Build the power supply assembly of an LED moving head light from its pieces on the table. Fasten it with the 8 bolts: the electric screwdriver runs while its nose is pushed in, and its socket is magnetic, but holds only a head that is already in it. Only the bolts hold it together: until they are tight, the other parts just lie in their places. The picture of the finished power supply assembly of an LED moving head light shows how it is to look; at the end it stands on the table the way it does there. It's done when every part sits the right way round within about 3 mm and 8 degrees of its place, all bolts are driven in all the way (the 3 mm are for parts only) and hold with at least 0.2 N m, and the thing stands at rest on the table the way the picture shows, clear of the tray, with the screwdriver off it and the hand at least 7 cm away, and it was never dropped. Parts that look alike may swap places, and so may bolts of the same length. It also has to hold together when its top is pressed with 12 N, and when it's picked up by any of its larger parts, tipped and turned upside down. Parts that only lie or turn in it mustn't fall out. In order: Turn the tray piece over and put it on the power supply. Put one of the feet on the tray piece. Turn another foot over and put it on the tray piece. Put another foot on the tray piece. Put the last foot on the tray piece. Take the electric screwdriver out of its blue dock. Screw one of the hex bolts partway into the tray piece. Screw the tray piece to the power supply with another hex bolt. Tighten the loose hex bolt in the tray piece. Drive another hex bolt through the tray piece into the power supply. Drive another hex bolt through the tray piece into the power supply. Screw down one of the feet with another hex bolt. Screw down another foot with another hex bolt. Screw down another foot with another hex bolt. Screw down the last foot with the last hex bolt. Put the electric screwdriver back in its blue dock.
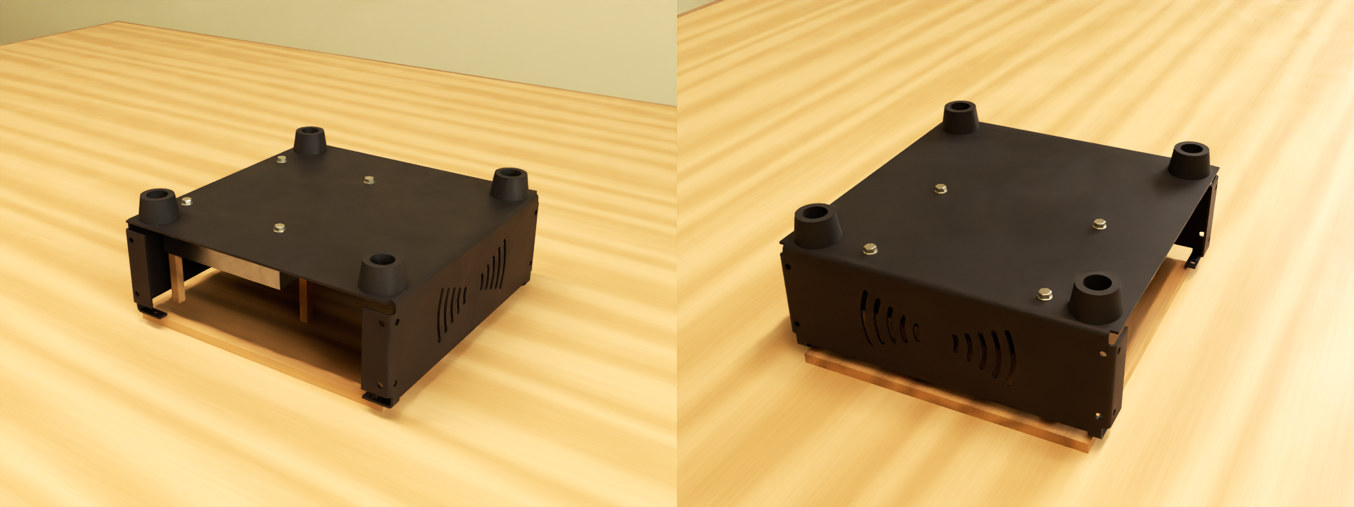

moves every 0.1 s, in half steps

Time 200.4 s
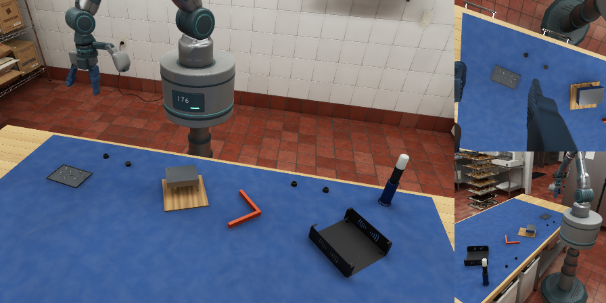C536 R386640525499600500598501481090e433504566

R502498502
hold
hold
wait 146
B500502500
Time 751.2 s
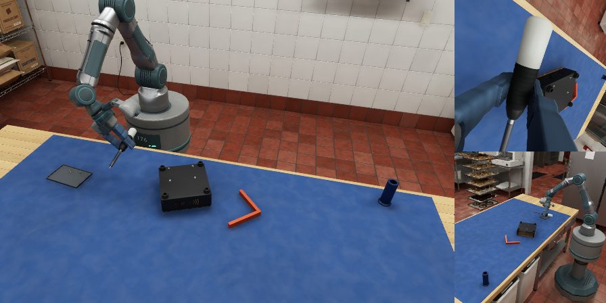C536 R421686506558581499579442480026e401575579

R597456455523542466500
R589454451526542464500
R584452448526540464500
R576450445528538465500
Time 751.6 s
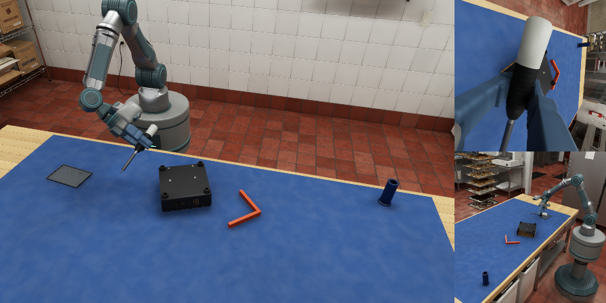C536 R440677495575565492553433448026e404578575

R568450441530536465500
R561452436532536463500
R555454435532534463500
R547456434534532463500
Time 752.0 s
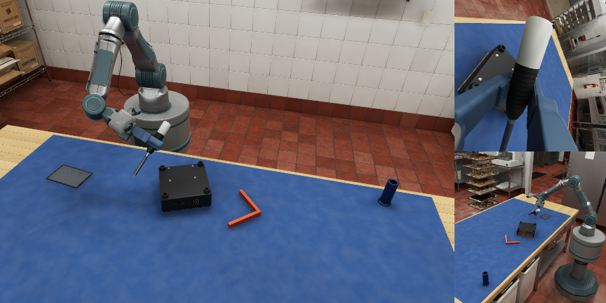C536 R452669484586549485523437426026e406582569

R541458436534530461500
R533460433534528459500
R527462430536526459500
R521470432536522459500
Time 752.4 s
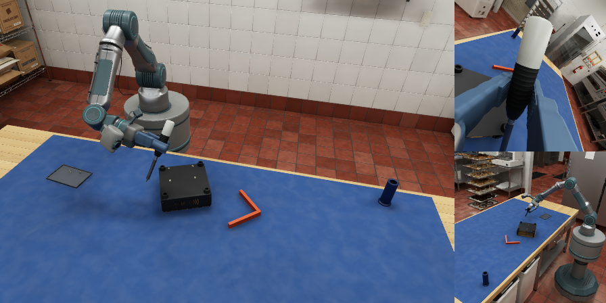C536 R461659467593526475487460409026e407588561

R515476433536522459500
R510488437536520459500
R508500440534516463500
R505518454525512472500
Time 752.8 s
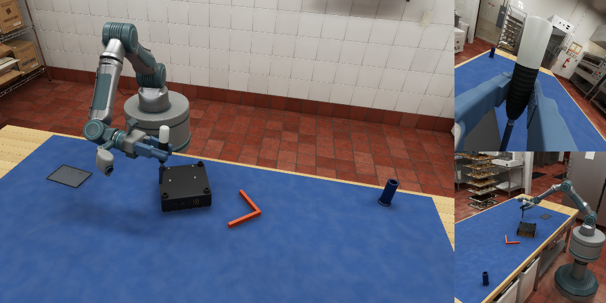C536 R464656455594508468469487406026e408597552

R501532474514508483500
R499528492
R498512500502502498500
hold
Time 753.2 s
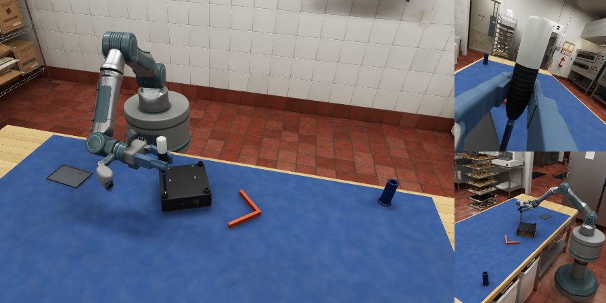C536 R464662449593501464464499407026e408602547

hold
R500496502
hold
hold
hold
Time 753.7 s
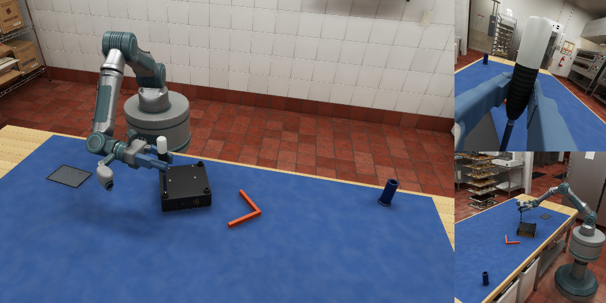C536 R464662449593502463463499407026e408602547

hold
hold
hold
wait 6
R498498504
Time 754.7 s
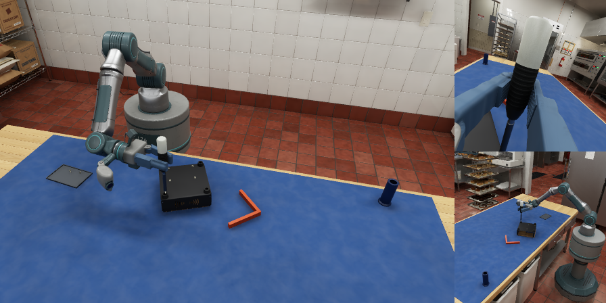C536 R464662449593502463463499407026e408602547

R496502504
R495506506
R497506506
R499506506
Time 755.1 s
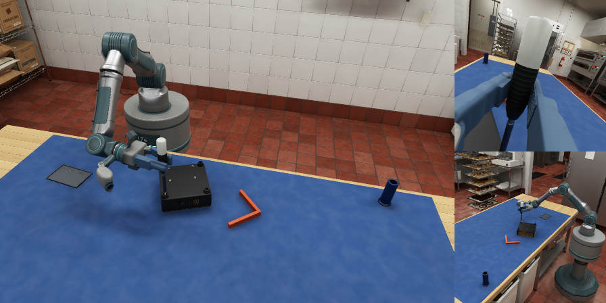C536 R464664450593501463463499407026e408602547

R499506506
R500504504
R500502502
hold
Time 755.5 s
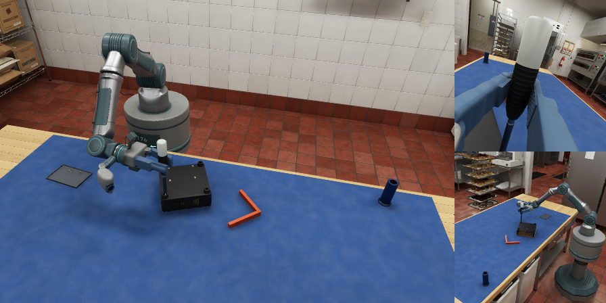C536 R464665450593501463463499407026e408603547

hold
R498498504
hold
R498498502
R500500502
